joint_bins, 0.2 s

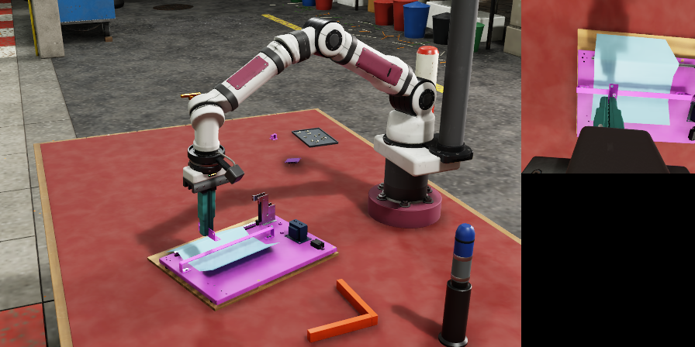R joints -13 53 66 -26 73 67, 509 94 859, 2 -9 -100, -95 -31 1, 0. Camera 795 1218 1456, -31 -87 -38, -94 34 -2

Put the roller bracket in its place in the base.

114 144 95 121 151 131 0
